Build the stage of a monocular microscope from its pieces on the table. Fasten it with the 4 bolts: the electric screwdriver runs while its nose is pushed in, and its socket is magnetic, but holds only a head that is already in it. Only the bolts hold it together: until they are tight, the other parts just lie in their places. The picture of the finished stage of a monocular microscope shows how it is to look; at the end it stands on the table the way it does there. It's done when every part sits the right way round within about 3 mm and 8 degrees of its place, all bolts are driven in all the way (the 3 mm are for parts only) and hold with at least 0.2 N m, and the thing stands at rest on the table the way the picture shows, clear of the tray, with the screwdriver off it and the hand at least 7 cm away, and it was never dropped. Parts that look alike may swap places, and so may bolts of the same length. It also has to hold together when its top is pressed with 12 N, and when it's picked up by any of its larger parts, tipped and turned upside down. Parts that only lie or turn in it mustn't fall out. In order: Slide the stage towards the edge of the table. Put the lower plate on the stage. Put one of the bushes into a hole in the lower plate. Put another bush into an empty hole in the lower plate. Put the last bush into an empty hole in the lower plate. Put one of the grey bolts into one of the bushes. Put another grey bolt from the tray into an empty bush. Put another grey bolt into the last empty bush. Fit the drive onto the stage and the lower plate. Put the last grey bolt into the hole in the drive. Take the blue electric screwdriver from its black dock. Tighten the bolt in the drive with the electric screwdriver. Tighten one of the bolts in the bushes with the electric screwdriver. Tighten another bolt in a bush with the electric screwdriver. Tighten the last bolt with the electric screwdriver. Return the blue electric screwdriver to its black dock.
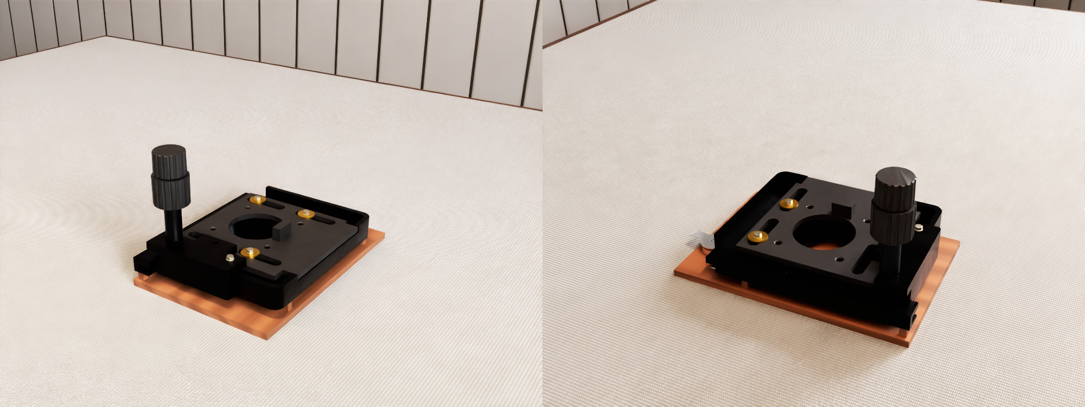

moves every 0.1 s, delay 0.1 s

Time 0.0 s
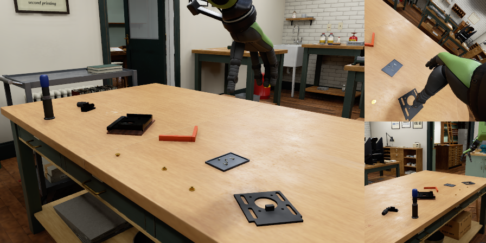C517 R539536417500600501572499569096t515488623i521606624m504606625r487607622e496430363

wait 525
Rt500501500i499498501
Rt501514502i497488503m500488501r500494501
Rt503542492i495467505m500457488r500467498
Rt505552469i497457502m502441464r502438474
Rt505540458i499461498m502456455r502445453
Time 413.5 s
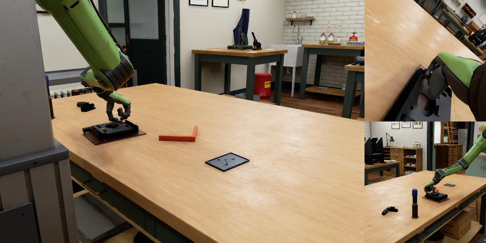C517 R440596542500600499575501566002t517534606i518559607m507544568r490541560e454534461

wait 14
Ri500499500
hold
Rt500503498
hold
hold
hold
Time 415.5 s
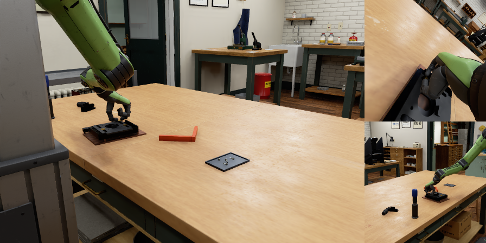C517 R440596542500600499575501566002t517534606i518559607m507544568r490541560e454534461

hold
hold
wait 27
R500501499t501502499
hold
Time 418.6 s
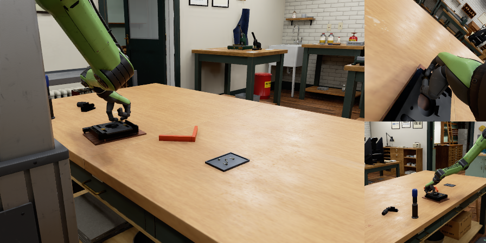C517 R440596542500600499575501566002t517534606i518560608m507544568r490541560e455534460

hold
Ri500498499
R499499500
hold
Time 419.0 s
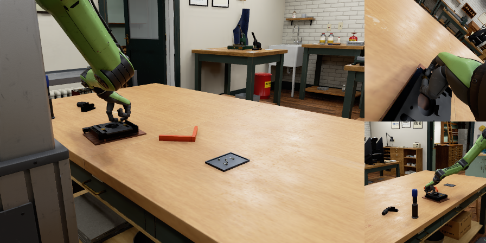C517 R440596542500600498575501566002t518534606i518560608m507544568r490541560e455534460

hold
hold
hold
Rt500502500
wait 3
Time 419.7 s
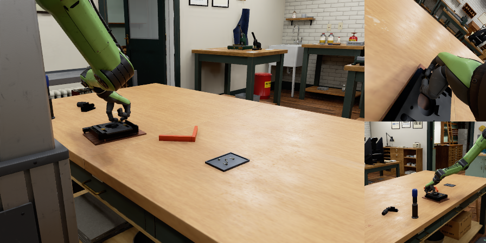C517 R440596542500600498575501566002t518535606i518560608m507544568r490541560e455534460

hold
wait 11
Rt499501499
hold
hold
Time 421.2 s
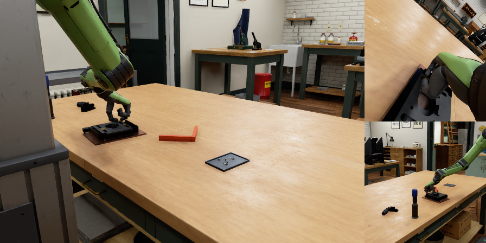C517 R440596542500600498575501566002t518534606i518560608m507544568r490541560e455534460

hold
hold
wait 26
Ri501497499
hold
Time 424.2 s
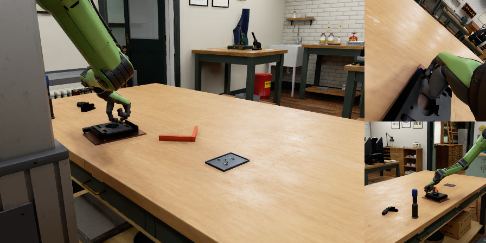C517 R440596542500600498575501566002t517534606i518560608m507544568r490541560e455534460

Rt500501500
hold
hold
Rt501502499
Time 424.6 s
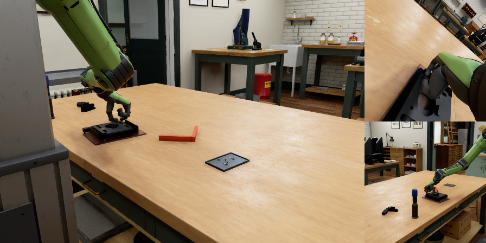C517 R440596542500600498575501566003t517534607i519559608m507544568r490541560e455534460

hold
hold
hold
hold
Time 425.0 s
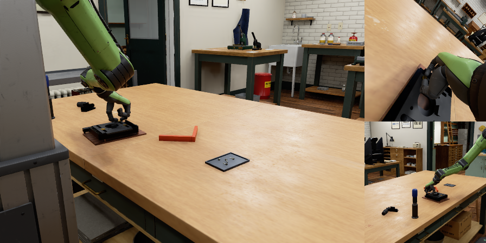C517 R440596542500600498575501566003t518534606i519559608m507544568r490541560e455534460

Rt500501499i500499499
Rt500499500i500501500
Rt500498500i500502500
Rt500499500i500501500
Rt500496500i499504500m500500502r500500501
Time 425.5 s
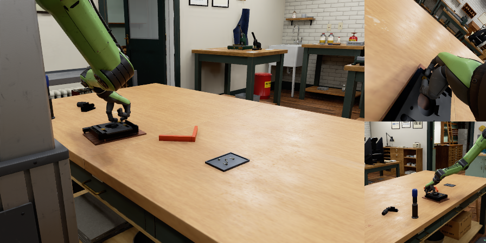C517 R440596542500600498575501566005t518533606i519561608m507544568r490541560e455534460

Rt500497500m500500504r500499503
Rm500500504r500499504
Rm500500503r500499504
Rt500498500i500502500m500500502
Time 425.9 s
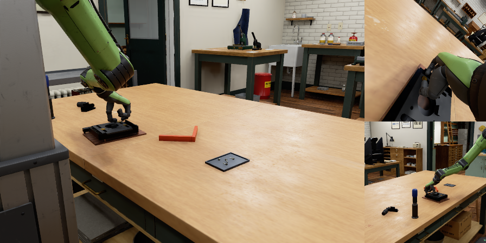C517 R440596542500600498575501566009t518530606i518564608m507544572r490540564e455534460

Rr500500502
hold
hold
hold
Rm500500501
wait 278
R500498500
R500494500
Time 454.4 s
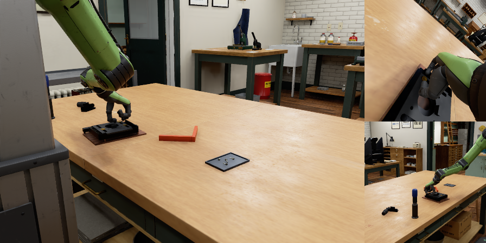C517 R440596542500600498575501566011t518528606i518566608m507544574r490540566e455534460

R500491500501502499500
R500488500501503499500t500505500i500495500
R499488500500504499500
R499489500500505499500
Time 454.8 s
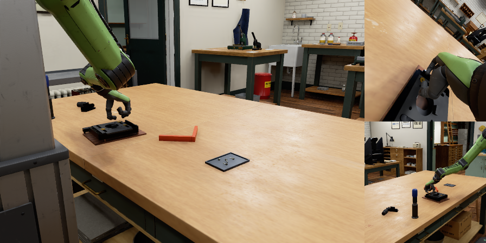C517 R440592542501600499577500564008t518530606i518563608m507544574r490540566e455533461

R500492500500504500500t500500499i500499499m500500499r500500499
R500495500500503500500t500500499i500498499m500500497r500500497
hold
Rt500501500m500500497r500500497
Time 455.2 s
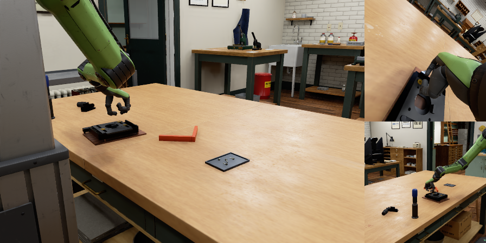C517 R440589542501600499580499560005t518532605i518560607m507544572r490540564e455532462

R500500500t500501500i500499500m500500497r500501498
Rt500501501i500501501m499500502r500500503
Rt500500501m499499503
hold
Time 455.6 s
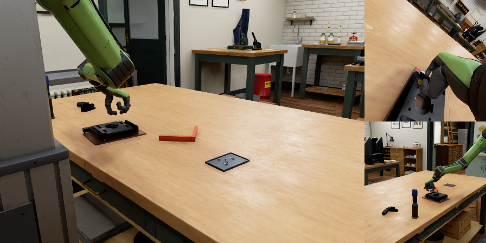C517 R440589542501600499580499559003t518533606i518560608m506543572r490540565e455532462

Rm500500502
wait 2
B496500498
R503500499500501500500 B487500492
R509500497501502499500 B475500483
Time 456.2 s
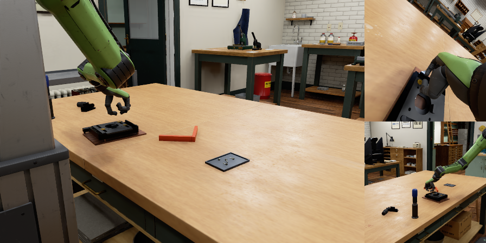C517 R442589540502600499581499559004t518533607i518560608m506543574r490540566e457532460

R516500495501503498500 B463501475
R519501494501504498500 B453502467
R518502494501504498500 B444502464
R513501495501502498500 B438502462
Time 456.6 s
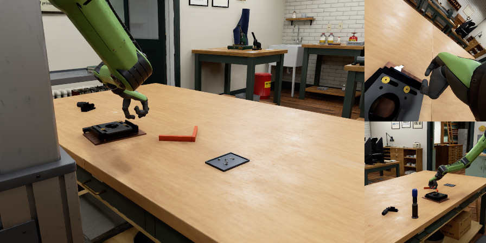C517 R469590523504600499587497548004t518533607i518561608m506543574r490540566e478531439

R508500497501502499500 B435503460
R507500497501502499500 B433503457
B434503460
R500499499 B437503463
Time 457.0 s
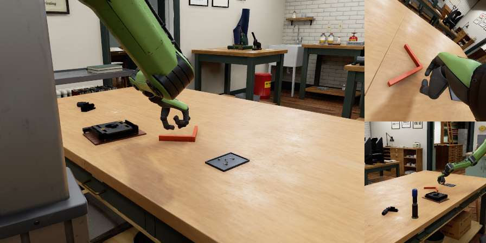C517 R510590485506600500594494534004t518533607i518561608m506543574r490540566e503531406

R496499501500499500500 B443502466
R493499503500498501500 B451502471
R490498505499498501500 B460501476
R489499507499498501500 B471501483
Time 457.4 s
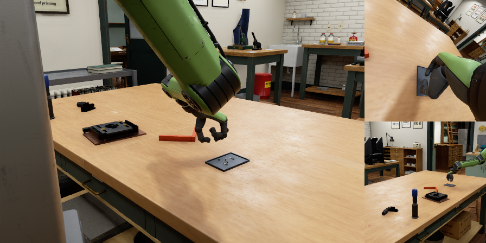C517 R529590461505600500596495527004t518533607i518561608m506543574r490540566e517531380

R486499508500497502500 B483501491
R486498509500497502500
R486498510499497502500
R489499508499497501500
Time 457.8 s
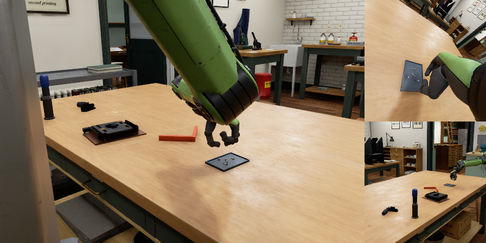C517 R530589456502600500596498529004t518533607i518561608m506543574r490540566e517532377

hold
hold
R500500499
R499501500500500500500
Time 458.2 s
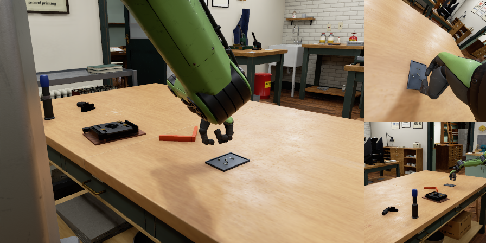C517 R527589457501600499595499531004t518533607i518561608m506543574r490540566e517532377

R499501501
hold
hold
B500500500
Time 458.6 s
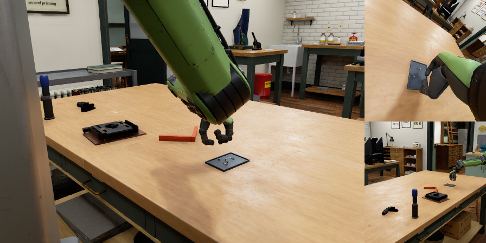C517 R527589457501600499595499531004t518533607i518561608m506543574r490540566e517532377

hold
hold
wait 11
R503505498502500500500
R507512496505499500500
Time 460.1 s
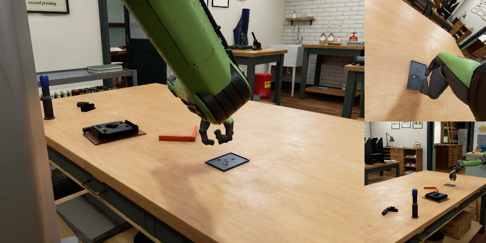C517 R527589457501600499595499531004t518533607i518561608m506543574r490540566e517533376

R512519494507499501500
R516523493509499501500
R515521493508499501500
R511514494506499501500
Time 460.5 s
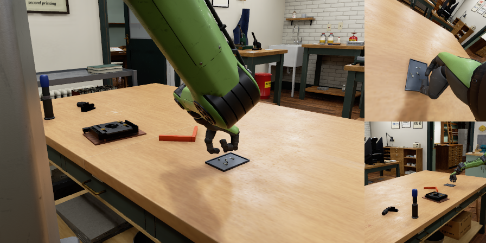C517 R533597455500600510595497532004t518533607i518561608m506543574r490540566e521533370

R505507496
hold
hold
hold
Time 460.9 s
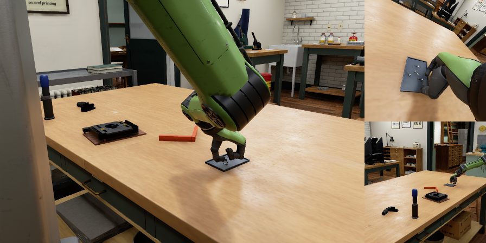C517 R535600454499599513594497533004t518533607i518561608m506543574r490540566e522533368

hold
hold
hold
hold
hold
hold
R500500500
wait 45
Rt500499500i500502500
R500501501501500500500
R500503502501500501500
R500505502t500499500
R499505502500500501500
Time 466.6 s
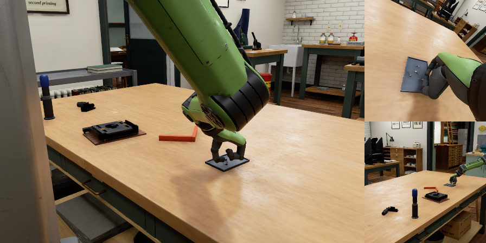C517 R535601455498599514594498533005t518532606i518562608m506543574r490540566e521533369

R499504502
R499504502500500501500
R499504503
R499504503
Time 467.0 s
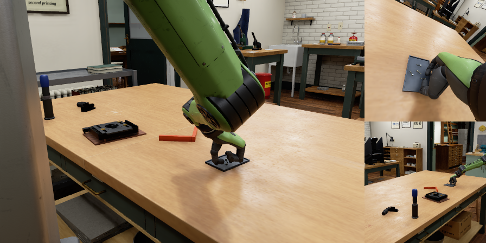C517 R534603456496599514594499533006t518532606i518562608m506543574r490540566e520533370

R499504502
R499502500500499500500
R499501500
R500501500500500500500
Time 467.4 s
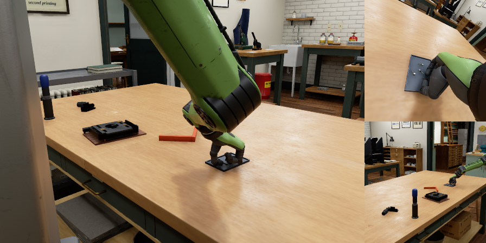C517 R534605456496599514594500534006t518532606i518562608m506543574r490540566e519534370

R500502500
hold
Ri499500500
R500502500
hold
R500500500
hold
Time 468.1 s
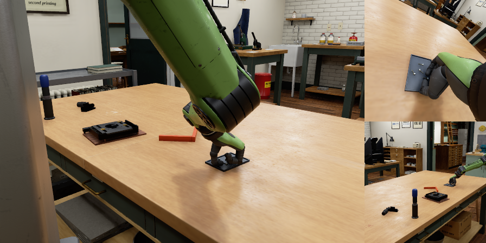C517 R534605456495599514594500533006t518532606i518562608m506543574r490540566e519534371

R500500500
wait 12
Rt500503500i500497500
R499501499t500502499i500498499m500500499
R499501499499500500500t501505498i501496498m500500497r500500497
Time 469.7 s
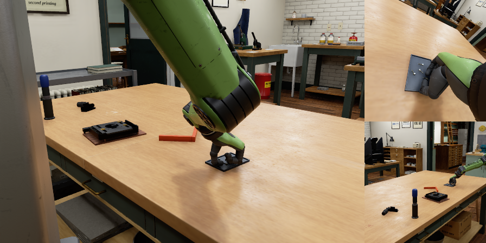C517 R534605456495599514594500533003t518534606i518561608m506543574r490540566e519534371

Ri501496498m500500497
Rt500503499m500500497r500500497
Rm500500497r500500497
Rt500501500i500499500m500500497r500500497
